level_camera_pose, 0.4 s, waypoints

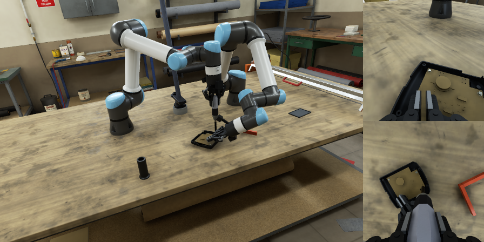R 129 466 1123, 1 100 -1, 88 -1 48, 32. L 97 640 1051, -84 50 23, 26 -1 97, 6. Camera 684, -4 45 89, 100 9 0
R532617531501600499588499548032 L524660513416550523526499597006

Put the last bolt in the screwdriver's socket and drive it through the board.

R532617531501600500588499548022 L524661513416550523526499597008
